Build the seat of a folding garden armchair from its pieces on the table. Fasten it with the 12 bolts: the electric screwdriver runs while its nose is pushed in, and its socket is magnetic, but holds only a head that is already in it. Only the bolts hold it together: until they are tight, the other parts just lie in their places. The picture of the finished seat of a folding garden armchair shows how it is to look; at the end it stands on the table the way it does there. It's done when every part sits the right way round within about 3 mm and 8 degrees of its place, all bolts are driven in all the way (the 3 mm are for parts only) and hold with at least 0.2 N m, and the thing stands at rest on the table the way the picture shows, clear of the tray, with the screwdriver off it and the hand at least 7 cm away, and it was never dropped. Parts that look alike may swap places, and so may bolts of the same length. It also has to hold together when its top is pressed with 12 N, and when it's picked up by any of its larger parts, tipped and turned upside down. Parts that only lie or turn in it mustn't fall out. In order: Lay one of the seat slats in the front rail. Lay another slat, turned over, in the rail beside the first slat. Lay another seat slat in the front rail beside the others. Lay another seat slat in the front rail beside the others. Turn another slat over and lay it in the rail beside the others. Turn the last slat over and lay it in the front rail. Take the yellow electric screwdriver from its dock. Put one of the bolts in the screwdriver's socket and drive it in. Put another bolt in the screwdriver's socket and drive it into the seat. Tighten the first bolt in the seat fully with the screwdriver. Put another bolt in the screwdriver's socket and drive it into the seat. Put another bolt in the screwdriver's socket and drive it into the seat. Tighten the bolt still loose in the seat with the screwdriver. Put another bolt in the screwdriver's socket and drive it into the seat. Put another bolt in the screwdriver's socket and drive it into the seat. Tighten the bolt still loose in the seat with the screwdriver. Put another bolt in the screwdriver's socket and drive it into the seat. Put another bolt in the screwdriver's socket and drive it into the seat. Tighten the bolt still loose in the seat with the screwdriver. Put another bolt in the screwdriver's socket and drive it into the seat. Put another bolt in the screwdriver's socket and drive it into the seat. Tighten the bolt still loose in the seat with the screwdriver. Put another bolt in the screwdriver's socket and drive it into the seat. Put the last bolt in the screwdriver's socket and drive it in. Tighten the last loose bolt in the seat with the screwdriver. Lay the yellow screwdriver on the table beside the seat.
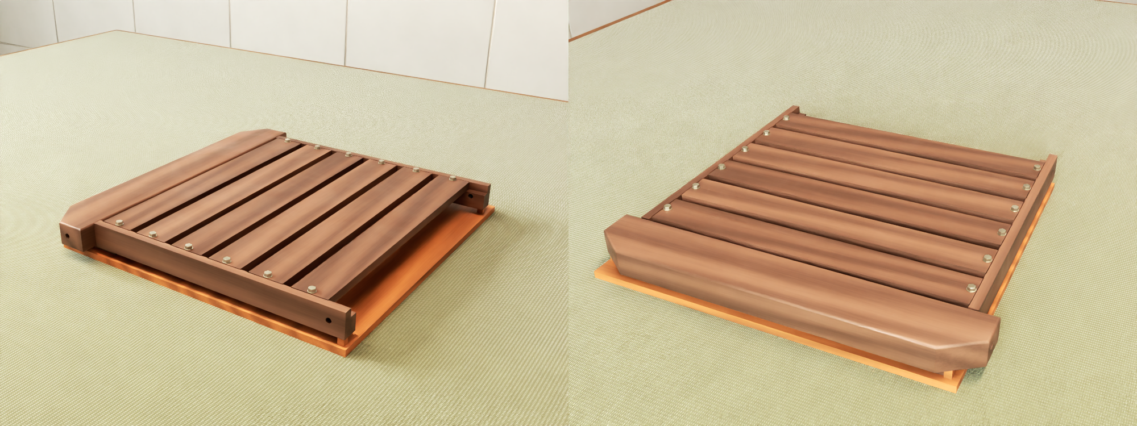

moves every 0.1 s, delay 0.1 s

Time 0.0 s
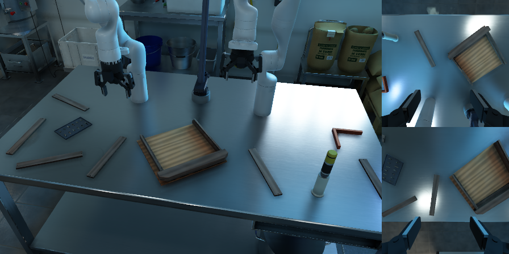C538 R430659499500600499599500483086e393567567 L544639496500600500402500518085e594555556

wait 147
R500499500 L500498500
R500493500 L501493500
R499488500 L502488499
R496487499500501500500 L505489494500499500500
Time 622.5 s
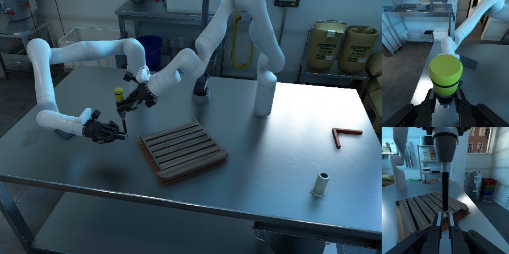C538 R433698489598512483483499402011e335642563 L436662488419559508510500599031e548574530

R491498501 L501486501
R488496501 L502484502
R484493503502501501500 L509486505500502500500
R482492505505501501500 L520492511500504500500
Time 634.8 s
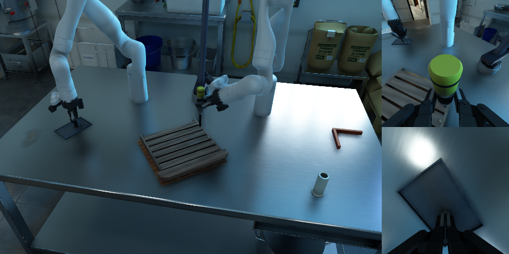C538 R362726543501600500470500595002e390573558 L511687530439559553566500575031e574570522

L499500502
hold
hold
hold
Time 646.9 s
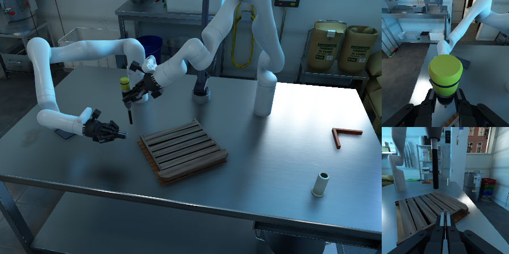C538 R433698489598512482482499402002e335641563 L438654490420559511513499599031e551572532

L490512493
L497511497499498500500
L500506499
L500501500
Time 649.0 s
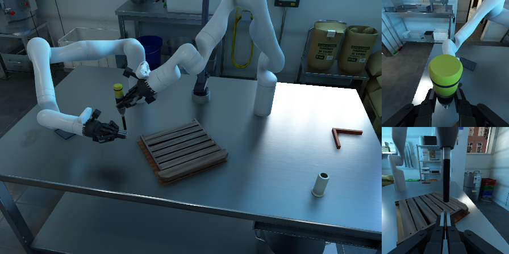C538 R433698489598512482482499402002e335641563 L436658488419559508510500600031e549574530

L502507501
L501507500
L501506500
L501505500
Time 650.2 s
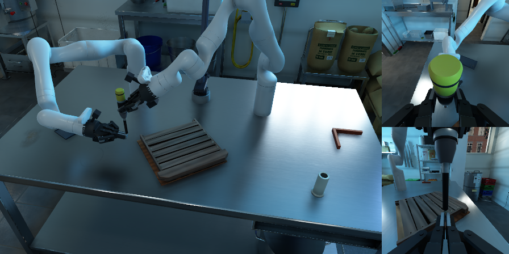C538 R433699489597513482482499402002e335641563 L436663488419558508510500600031e548575529

hold
R500498500
hold
hold
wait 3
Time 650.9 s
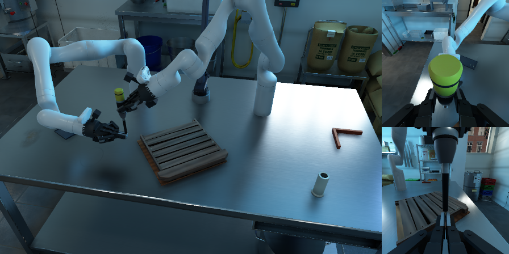C538 R433698489597513482482499402002e335641563 L436663488419559508510500600031e547575529

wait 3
L500504501
L501506502
L501508502
L501508501
L501508501
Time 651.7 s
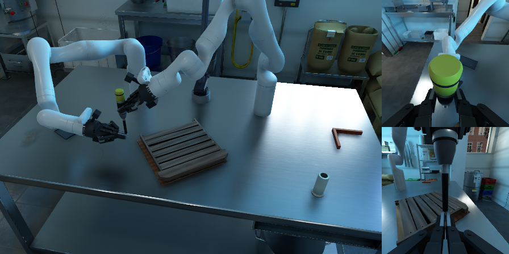C538 R433698489597513482482499402002e335641563 L436664489419558508510500600031e548575529

L501508501
L501508501
hold
L501502501
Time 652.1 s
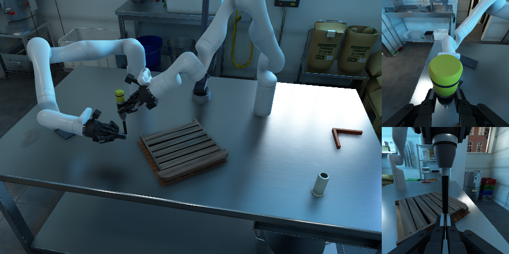C538 R433698489597513482482499402002e335641563 L436665489419558508510500600031e548575528

L501499500
L501499499
L501500499
hold
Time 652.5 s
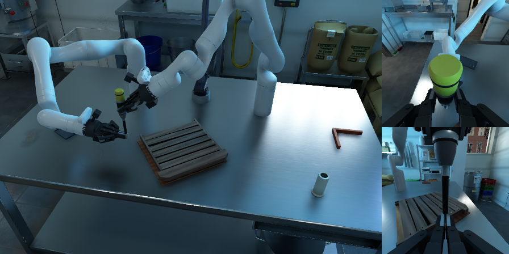C538 R433698489598512482482499402001e335641563 L436664488419558508510500599031e548575529

hold
hold
hold
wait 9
R499500500500500500514
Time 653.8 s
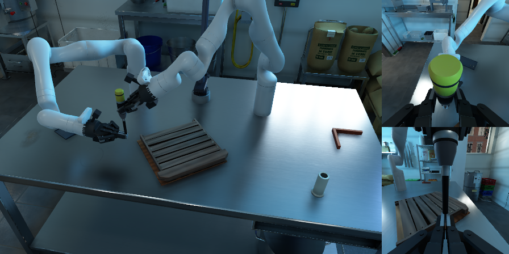C538 R433698489598513482482499402001e335641563 L436664488419558508510500600031e548575528

R499500500500500500505
hold
hold
hold
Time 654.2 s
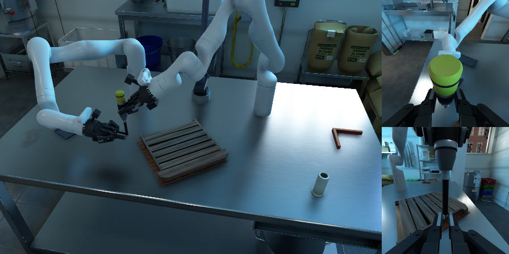C538 R433698489597513482482498402011e335641563 L436665488419559508510499600031e547575528

hold
L499497500
L499496500
L500493500
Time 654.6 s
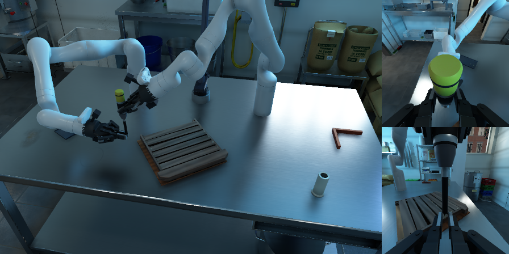C538 R433698489598513482482499402011e335641563 L436664488419559508510499600031e547575529

L500491500
L500488499
R497499501 L500487500
R493499501 L501486500
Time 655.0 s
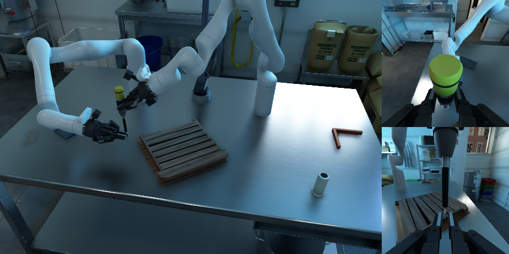C538 R433698489598512482482499402011e335641563 L436660488419559508510499600031e548574530

R488497501 L501485501
R486495502501500500500 L503486502
R483493503504500501500 L510495509
R480493504508500501500 L519509515500501500500
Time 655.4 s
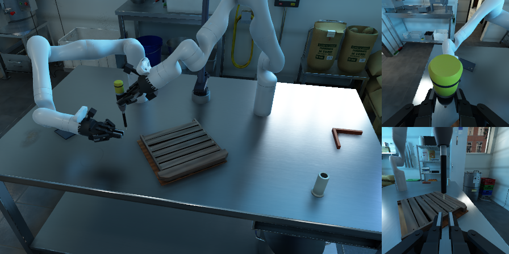C538 R427696490597513482482501402011e334638566 L438655490419559508510500599031e551571533

R481493505513502502500 L525523519
R484495506516503503500 L528528519500501501500
R487496506517503504500 L528534521
R487499508517503504500 L525535518500501500500
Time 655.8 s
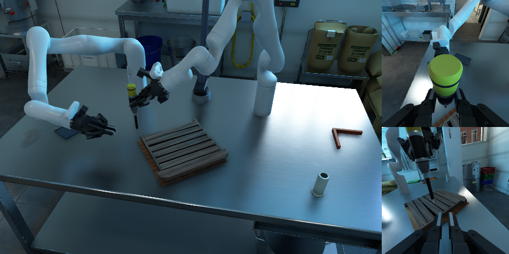C538 R420694492596521482477521405011e336627568 L449667498419558509511500599031e556569532

R488500509518503503500 L518533513
R488500509518504503503 L511530508501501499500
R489500509517505504500 L505524504
R490501509517505504500 L501519502
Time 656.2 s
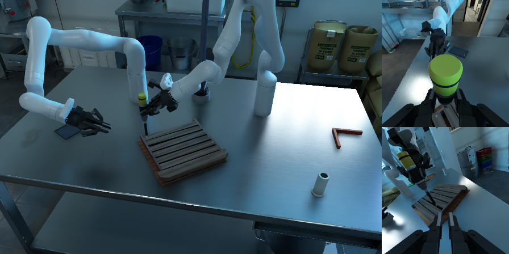C538 R415694496594531483470543415014e340617569 L454679502420558510512499599031e556572527

R491502509518505504495 L499511500
R492502509518506504500 L499506500
R492502509517506504500 L500501500
R491504509517507504500
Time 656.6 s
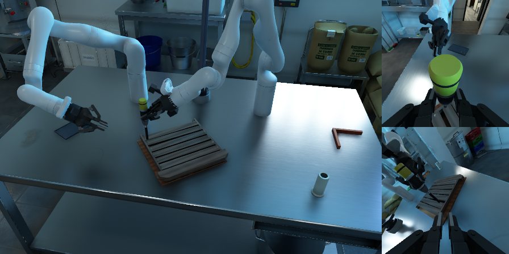C538 R411695500590540484460561432007e345607569 L454683502420559510512499599031e555574525

R492503509516507504500
R491503509516508504500
R491503509516508504500
R491503509516508504500
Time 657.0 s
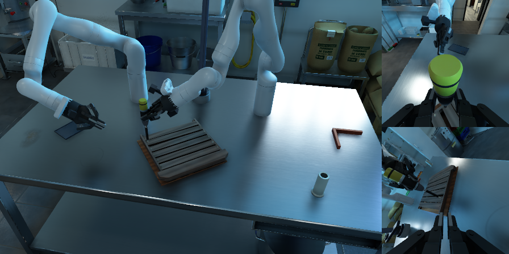C538 R407697504586549484450573453007e350600569 L454683502420559510512499599031e555574525

R492503509516508504500
R492502509516509505500 L500499500499500501500
R492502509516510505500
R492502508515510505500
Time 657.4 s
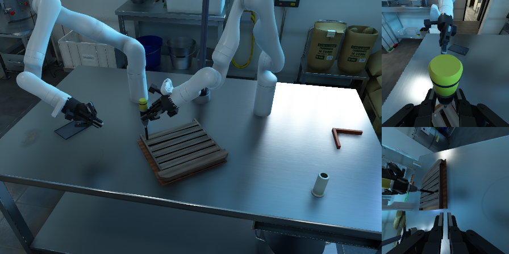C538 R403698507580558486441578479007e357592568 L454683502419558510512500599031e555574525

R492504509515510504500
R492503508515511504500
R492503508515511505500
R492502508514511505500
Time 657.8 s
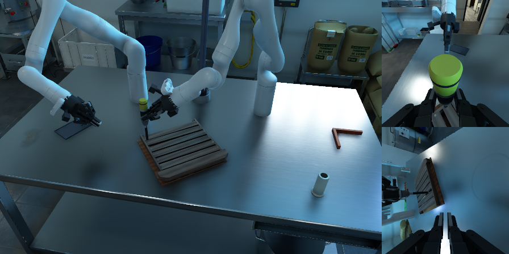C538 R400699511574565487435575506007e363586568 L454683502419558510512500599031e555574525

R491503509514511505500
R492503509513512505500
R492502509513512505500
R492503509513513505500
